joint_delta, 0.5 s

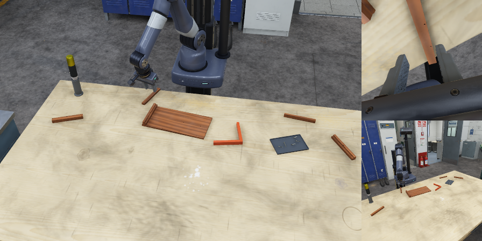R joints 30 34 102 -4 62 -8, 332 -172 67, -30 10 -95, -33 -95 0, 40. Torso joints 430. Base. Camera 1842 306 1256, -73 -16 -67, -19 98 -2

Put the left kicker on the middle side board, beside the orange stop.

R494646358480682518500
